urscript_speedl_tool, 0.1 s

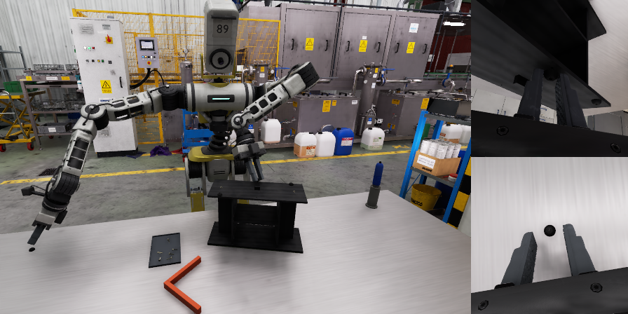R -646 523 674, -54 82 -20, -34 0 94, 32. L 81 360 794, 31 82 -48, 85 -1 53, 16. Base. Camera 570, 0 34 94, 100 -1 0

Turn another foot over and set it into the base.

speedl(in_tool([0.000, 0.000, 0.000, 0.00, 0.00, 0.00]), a=5) # right
rq_move(181) # right
speedl(in_tool([0.005, -0.003, 0.012, 0.00, 0.00, 0.00]), a=5) # left
rq_move(227) # left
set_base([0.000, 0.000, 0.00])
